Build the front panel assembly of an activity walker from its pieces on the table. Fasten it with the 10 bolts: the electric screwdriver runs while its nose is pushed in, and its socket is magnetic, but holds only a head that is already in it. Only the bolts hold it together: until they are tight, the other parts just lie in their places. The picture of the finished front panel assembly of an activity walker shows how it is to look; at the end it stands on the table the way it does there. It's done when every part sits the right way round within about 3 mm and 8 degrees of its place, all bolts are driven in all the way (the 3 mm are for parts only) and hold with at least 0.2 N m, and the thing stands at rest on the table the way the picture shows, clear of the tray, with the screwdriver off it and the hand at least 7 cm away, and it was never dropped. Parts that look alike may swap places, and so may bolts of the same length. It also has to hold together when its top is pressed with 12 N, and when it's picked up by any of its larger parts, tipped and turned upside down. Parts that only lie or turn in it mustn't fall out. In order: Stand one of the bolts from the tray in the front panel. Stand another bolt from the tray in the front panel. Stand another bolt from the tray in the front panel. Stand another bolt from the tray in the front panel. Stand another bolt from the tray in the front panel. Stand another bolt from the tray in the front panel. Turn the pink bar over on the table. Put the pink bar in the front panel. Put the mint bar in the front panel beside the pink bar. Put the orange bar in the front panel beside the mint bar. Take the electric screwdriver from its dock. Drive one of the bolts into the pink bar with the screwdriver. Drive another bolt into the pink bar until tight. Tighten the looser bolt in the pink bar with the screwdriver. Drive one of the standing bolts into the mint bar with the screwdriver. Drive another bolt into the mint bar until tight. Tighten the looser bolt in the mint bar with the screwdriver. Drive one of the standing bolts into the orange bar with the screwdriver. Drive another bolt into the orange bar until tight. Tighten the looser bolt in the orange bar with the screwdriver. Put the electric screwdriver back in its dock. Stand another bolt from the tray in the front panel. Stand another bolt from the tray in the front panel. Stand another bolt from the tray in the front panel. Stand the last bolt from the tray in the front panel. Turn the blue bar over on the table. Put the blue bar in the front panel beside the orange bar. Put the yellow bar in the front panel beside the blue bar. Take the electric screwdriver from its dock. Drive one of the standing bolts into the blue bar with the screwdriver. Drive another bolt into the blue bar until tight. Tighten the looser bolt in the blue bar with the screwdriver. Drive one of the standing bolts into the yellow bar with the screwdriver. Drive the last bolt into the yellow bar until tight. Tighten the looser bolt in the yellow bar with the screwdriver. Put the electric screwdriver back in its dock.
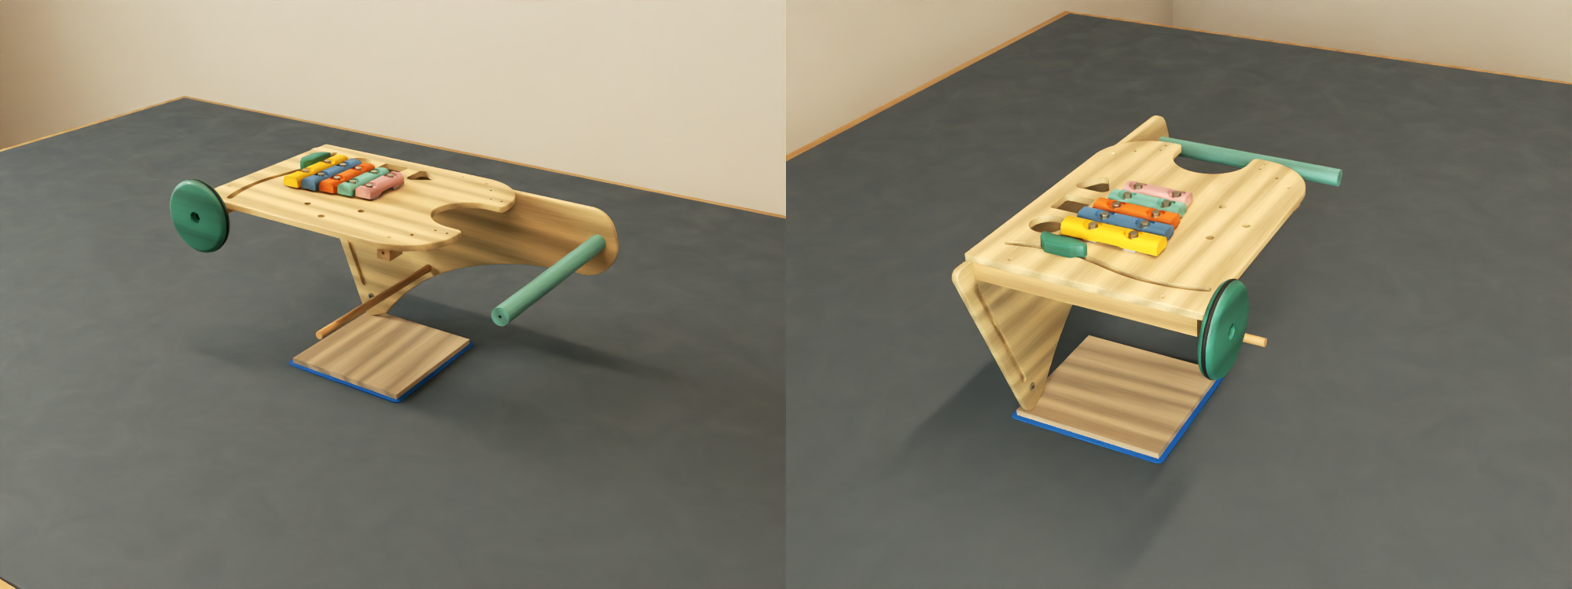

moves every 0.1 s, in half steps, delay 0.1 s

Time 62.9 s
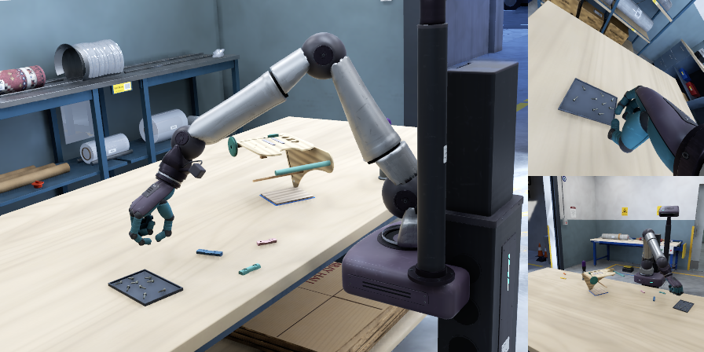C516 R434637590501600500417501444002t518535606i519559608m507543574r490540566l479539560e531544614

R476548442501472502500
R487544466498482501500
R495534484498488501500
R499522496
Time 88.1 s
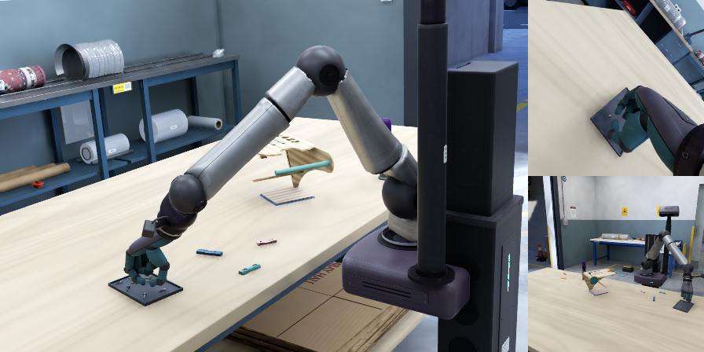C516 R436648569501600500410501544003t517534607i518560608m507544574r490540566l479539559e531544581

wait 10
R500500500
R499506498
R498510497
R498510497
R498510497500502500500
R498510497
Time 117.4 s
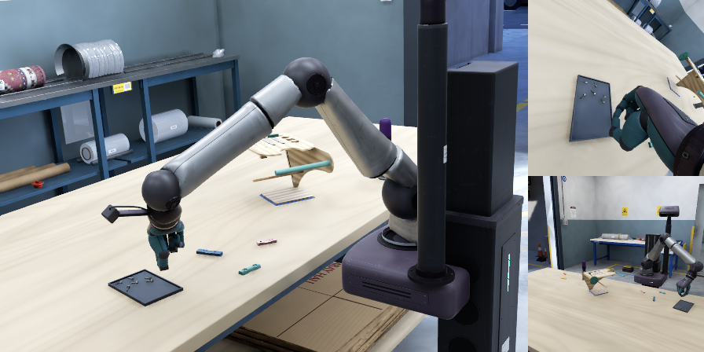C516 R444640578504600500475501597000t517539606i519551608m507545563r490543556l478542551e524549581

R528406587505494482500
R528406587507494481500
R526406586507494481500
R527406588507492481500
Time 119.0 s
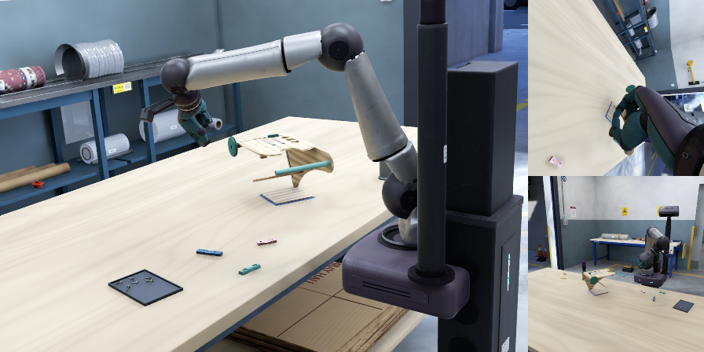C516 R466594653544588519460501592000t517539606i519551608m507545563r490543556l478542551e544536603

R539498628502498496500
R543500627
R544504624
R542508626t503517490
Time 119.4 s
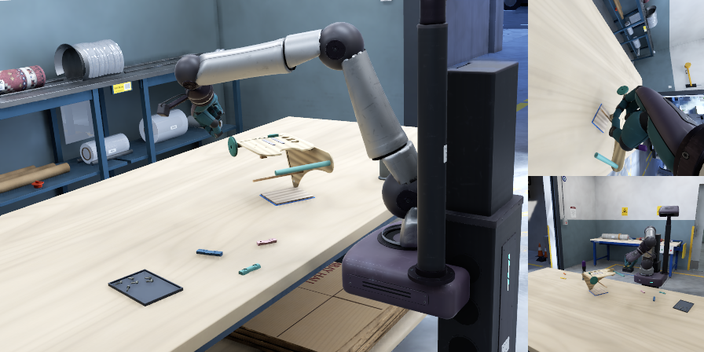C516 R473595675546587519459501591000t517539606i519551608m507545563r490543556l478542551e545536608

R540514627e497508543
R539520628
R540524627
R539526625
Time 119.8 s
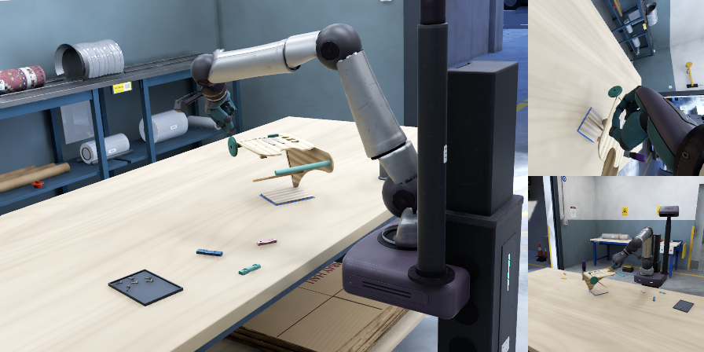C516 R478597694546587519459501591000t517539607i519551608m507545563r490543556l478542551e544537614

R538528623
R537530622
R533530619
R532528611
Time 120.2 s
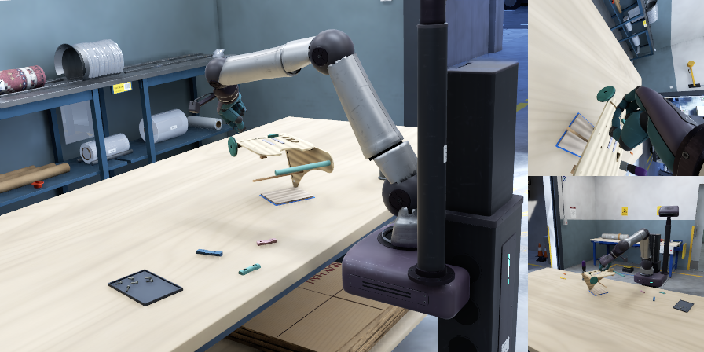C516 R484602716546587519459501591000t517539607i519551608m507545563r490543556l478542551e541540623

R529526596
R526526572
R519524547
R512520528
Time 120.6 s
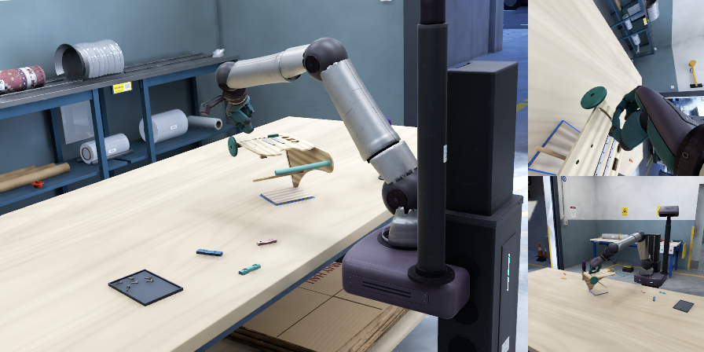C516 R489608732546587519459501591000t517539607i519551608m507545563r490543556l478542551e539546633

R507512514
R504506507
hold
Rt503516490i504484486
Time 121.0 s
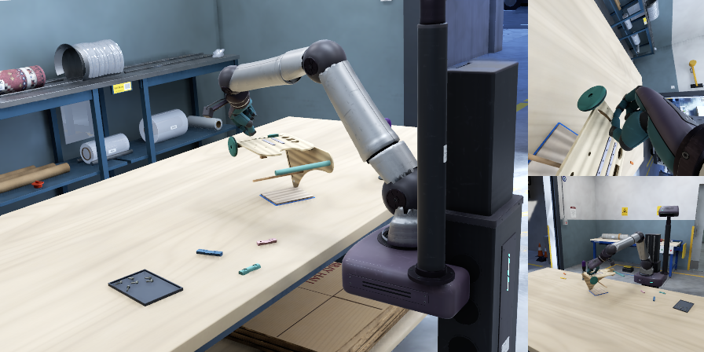C516 R490610734546587520459501591000t517539607i519551608m507545563r490543556l478542551e538547634

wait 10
R502504499
R503508498
R503512498
R503512498
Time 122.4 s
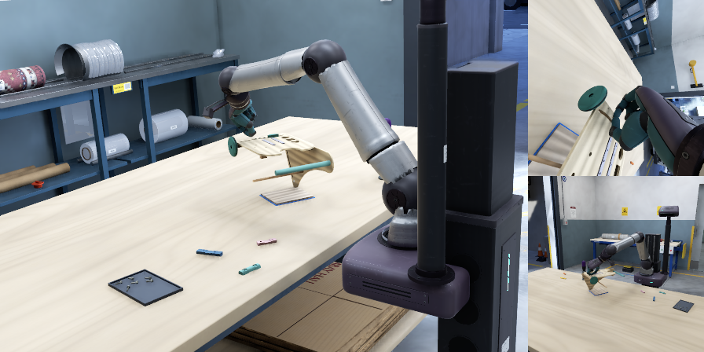C516 R490611734546587520459501591000t517539607i519551608m507545563r490543556l478542551e538547634

R502508499
R502506499
hold
hold
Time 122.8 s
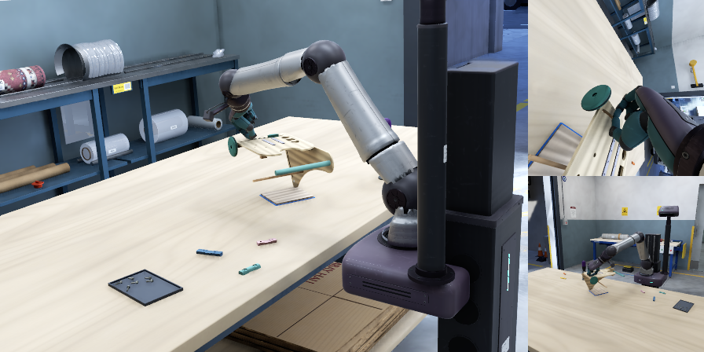C516 R490612734546587520459501591000t517539607i519551608m507545563r490543556l478542551e538547634

hold
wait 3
Rt502511494i503489491
Rt501503499i501497498
Rt500498500i500501500
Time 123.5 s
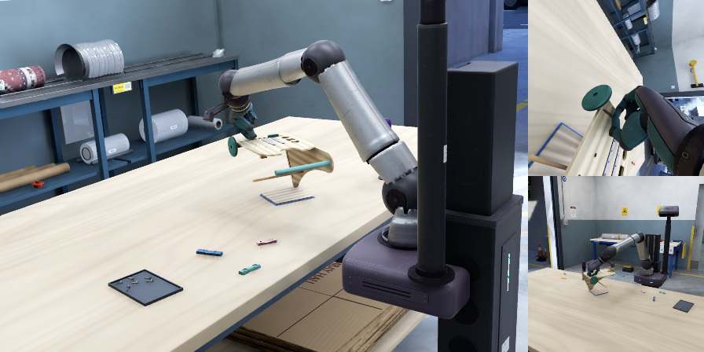C516 R490612734546587520459501591000t517539607i519551608m507545563r490543556l478542551e538547634

Rt500496500i500504500
hold
Rt500499500i499505500m500499503r500499502l500499501
Rt500501500m500499505
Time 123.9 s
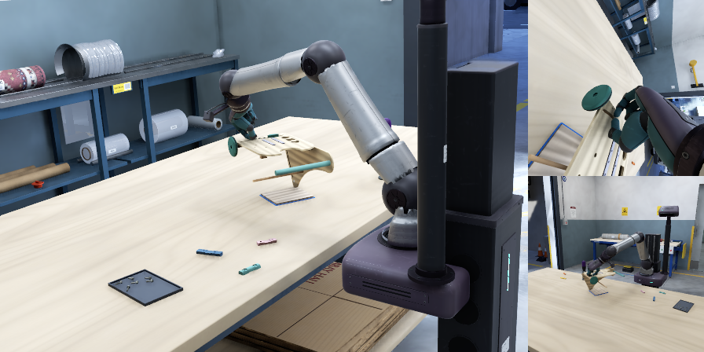C516 R490612734546587520459501591000t517536607i519554608m507545563r490543556l478542551e538547634

Rt500502500m500499505l501497503
Rm500500502r500498506l501499505
Rm500500502l501499504
Rt500497500i500503500m500500502r500499503
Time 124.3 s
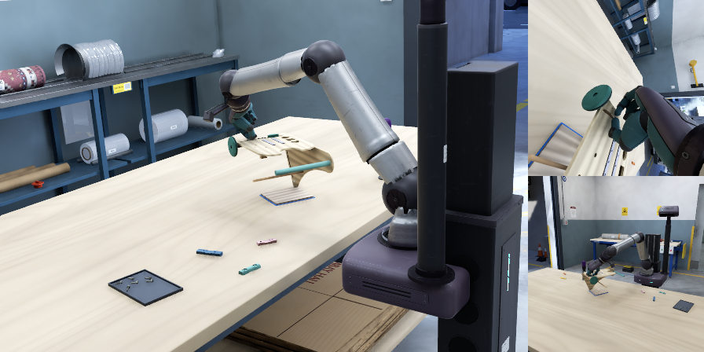C516 R490612734546587520459501591000t517537607i518557608m507544568r490541562l478539556e538547634

Rr500500502l500500502
Rm500500502r500500502
Rm500500505
R502496499r500500502l501500502
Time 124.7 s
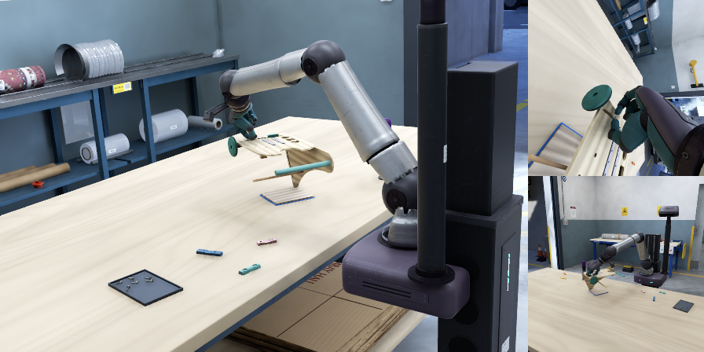C516 R490612734546587520459501591002t517534607i518560608m507543571r490540564l478539557e538547634

R502490499r500500502
R504484499498500504500
R508482502494500516500l500500501
R515482505487500528500
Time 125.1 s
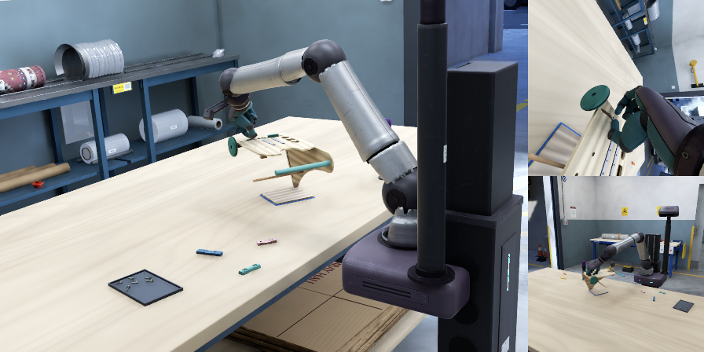C516 R490611734545587519459501591003t517534607i518560608m507544574r490540566l479539559e538547634

R519484504484500537500
R520484506480500539500
R519484504481500541500
R518484505483502540500
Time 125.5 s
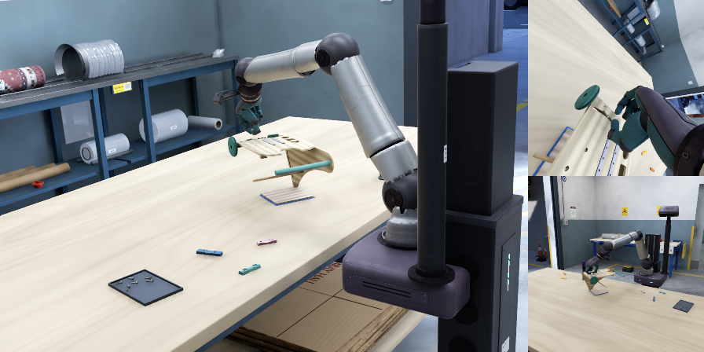C516 R492609734523597509459501591003t517534607i518560608m507544574r490540566l479539560e548543636

R517486503483500540500
R517486503484500534500
R513490501489500524500
R507494500494500513500
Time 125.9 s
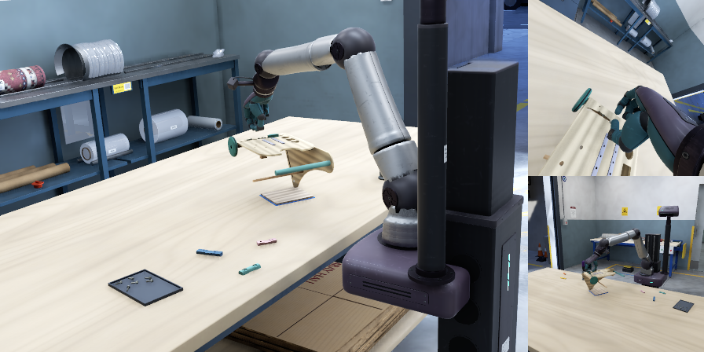C516 R494607735504600501459501591003t517534607i518560608m507544574r490540566l479539560e555541638

hold
R502498499
hold
hold
hold
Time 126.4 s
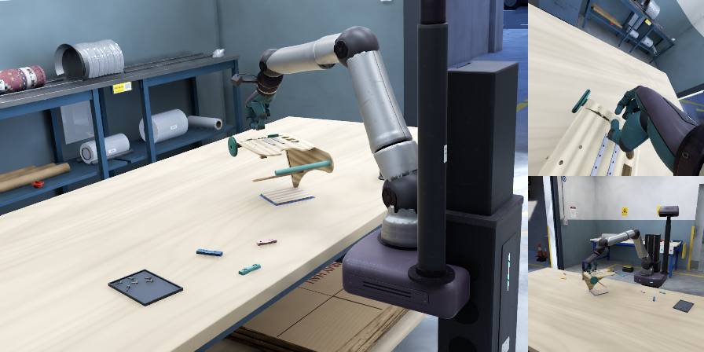C516 R494606735500600499459501591003t517534607i518560608m507544574r490540566l479539560e557541638

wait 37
R496500498500504500500
R485504495500514500500
R477508491500524500500
R476510489500534500500
R482512490500534500500
